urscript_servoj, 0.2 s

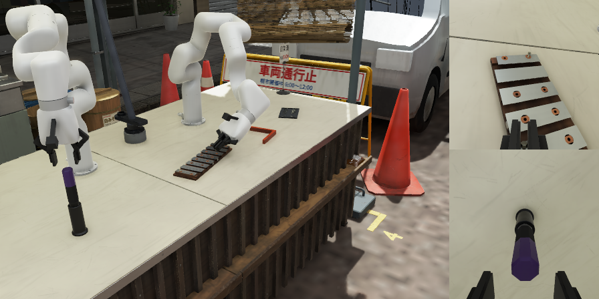R joints 19 -6 -52 116 -5 68 12, 435 -587 257, 0 0 -100, -68 -73 0, 54. L joints 1 27 13 121 68 60 -128, 472 45 78, -22 -83 -51, -97 12 22, 6. Camera 1492 -1143 757, -58 70 -41, 78 63 -3
servoj([0.3338, -0.1084, -0.9012, 2.0293, -0.0879, 1.1819, 0.2178]) # right
rq_move(101) # right
servoj([0.0261, 0.4776, 0.2255, 2.1202, 1.1788, 1.0553, -2.2277]) # left
rq_move(237) # left

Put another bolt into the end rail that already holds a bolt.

servoj([0.3337, -0.1081, -0.9016, 2.0292, -0.0869, 1.1820, 0.2168]) # right
servoj([0.0455, 0.5750, 0.2919, 2.0386, 1.2668, 1.0622, -2.3396]) # left
rq_move(255) # left
